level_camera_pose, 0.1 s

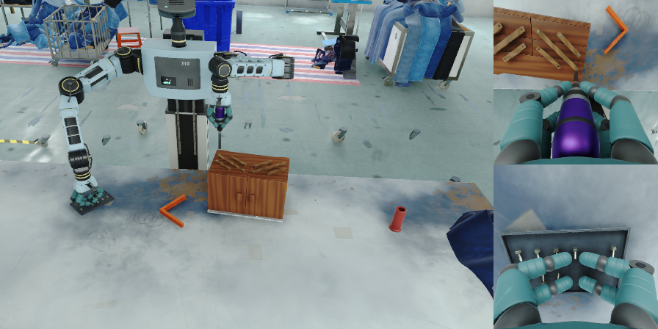R -600 1075 1264, 3 100 -2, -69 0 -72, 8, tips 19 -12 109, 19 12 109, -19 12 109, -19 -12 109. L -71 722 1359, 1 100 0, -100 1 1, 9, tips 18 13 130, 19 -13 130, -19 -6 129, -19 6 130. Base. Camera 1832, 3 56 83, 100 -5 0
R350769566503600498431500428008t500500500i500500500m500500500r500500500 L482681590501600500400501501009t500500500i500500500m500500500r500500500 B500500500

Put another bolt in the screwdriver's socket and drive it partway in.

R350770566503600497431500428006t500503500i500497500m500498500r500502500 L482680590501600500400501501000t498474484i505541464m508523485r507473481
